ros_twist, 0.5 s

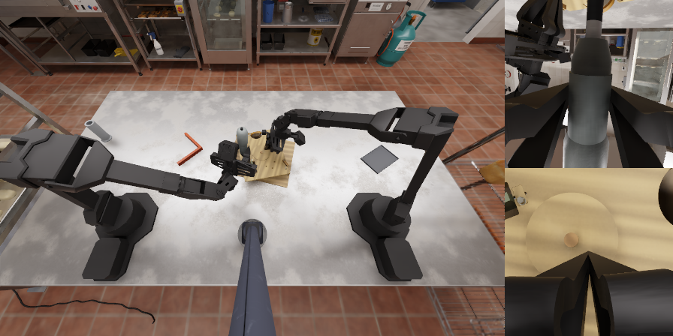R 354 -63 812, 3 34 -94, 100 -9 0, 0. L 268 30 938, 92 -34 -18, 34 94 0, 29. Head 0 60. Camera -93 0 1412, 50 0 -87, 0 -100 0

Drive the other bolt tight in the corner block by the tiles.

right_twist: {linear: {x: 0.000, y: 0.000, z: 0.000}, angular: {x: 0.00, y: 0.00, z: 0.00}}
right_gripper: {position: 0.000}
left_twist: {linear: {x: 0.000, y: 0.000, z: -0.003}, angular: {x: 0.00, y: 0.00, z: 0.00}}
left_gripper: {position: 0.019}
head: {pan: 0.00, tilt: 0.00}
